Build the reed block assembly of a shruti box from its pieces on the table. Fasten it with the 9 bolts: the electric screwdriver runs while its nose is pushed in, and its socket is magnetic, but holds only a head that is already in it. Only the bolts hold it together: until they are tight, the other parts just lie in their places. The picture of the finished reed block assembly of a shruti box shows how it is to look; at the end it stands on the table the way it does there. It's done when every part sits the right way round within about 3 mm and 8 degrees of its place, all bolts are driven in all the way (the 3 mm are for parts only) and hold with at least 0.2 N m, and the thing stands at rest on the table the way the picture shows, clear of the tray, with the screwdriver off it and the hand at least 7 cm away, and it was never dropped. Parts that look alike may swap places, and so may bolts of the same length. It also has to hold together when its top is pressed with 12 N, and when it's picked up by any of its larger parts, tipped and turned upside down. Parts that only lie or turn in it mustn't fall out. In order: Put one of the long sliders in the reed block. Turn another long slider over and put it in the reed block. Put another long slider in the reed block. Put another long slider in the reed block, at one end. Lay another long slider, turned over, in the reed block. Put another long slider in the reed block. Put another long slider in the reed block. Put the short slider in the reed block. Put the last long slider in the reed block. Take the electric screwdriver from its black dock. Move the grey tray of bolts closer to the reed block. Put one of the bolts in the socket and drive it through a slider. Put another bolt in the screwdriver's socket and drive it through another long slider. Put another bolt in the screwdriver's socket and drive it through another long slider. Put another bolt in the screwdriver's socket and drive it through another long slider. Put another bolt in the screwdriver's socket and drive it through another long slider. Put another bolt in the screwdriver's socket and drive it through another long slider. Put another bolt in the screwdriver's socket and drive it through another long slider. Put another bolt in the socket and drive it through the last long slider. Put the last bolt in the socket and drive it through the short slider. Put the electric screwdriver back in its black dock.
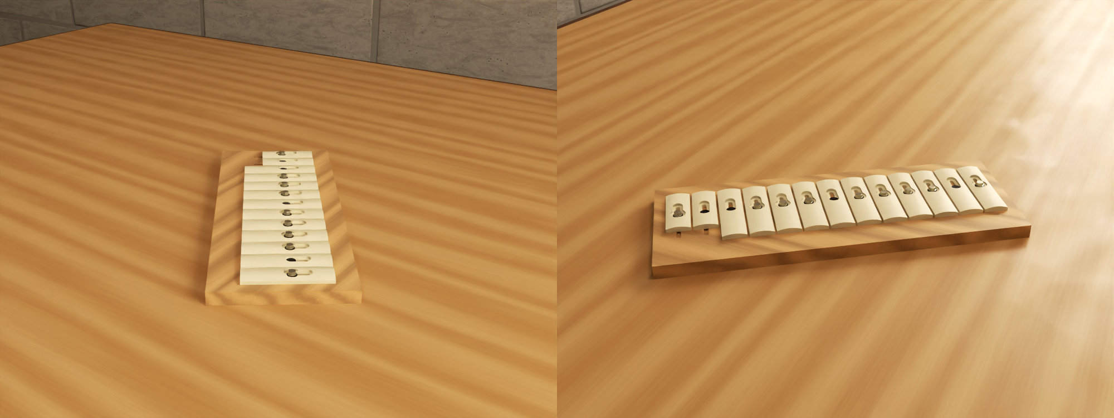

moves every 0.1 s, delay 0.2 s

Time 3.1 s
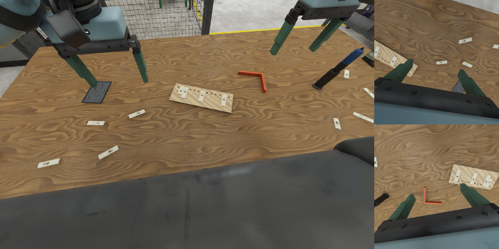C561 R574551336500600500401500486110e616492272 L458552306500600499401500486110e395531278 E492561

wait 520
E498499
E481492
E452480
E419466
E396456
E390453
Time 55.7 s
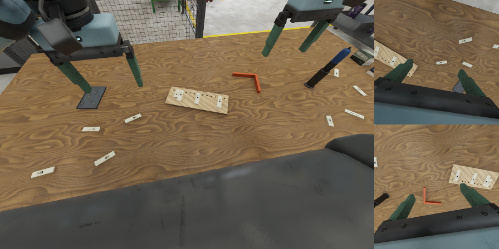C559 R566551341500600500402500478110e612492279 L453553303500600499402500479110e392532270 E488559

E403459
E434472
hold
hold
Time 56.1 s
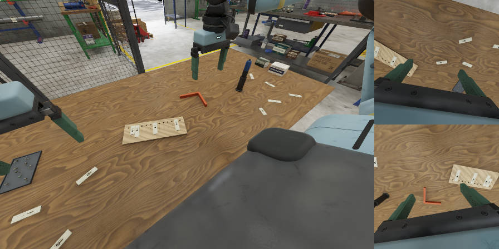C548 R511555357500600500421500438110e579497321 L426557273501600500421500439110e385536216 E462548

hold
hold
hold
hold
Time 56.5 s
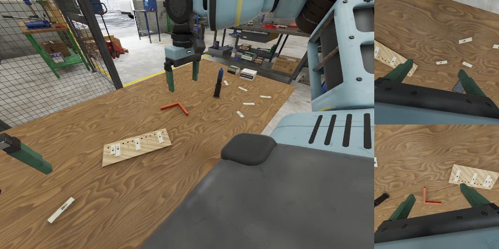C545 R496557357500600500429500429110e568498329 L421558263501600500429500430110e387537202 E455545

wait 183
E510502
E534508
E568515
E599522
E619527
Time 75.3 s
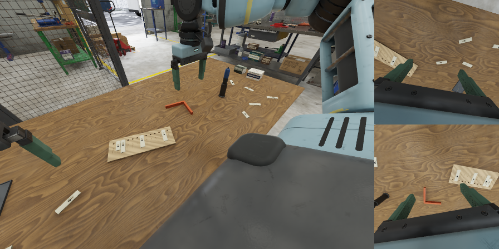C547 R512556356500600500421500438110e580497321 L426558273501600500421500439110e385536216 E462547

E622527
E608524
E578517
hold
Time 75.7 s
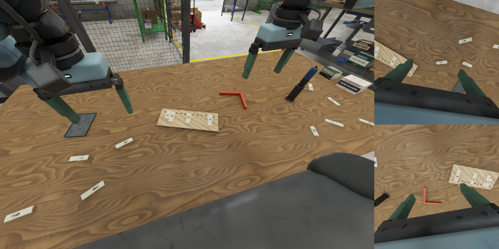C553 R567554339500600500402500479110e613495277 L453555301500600499402500480110e392534268 E488552

hold
hold
hold
hold
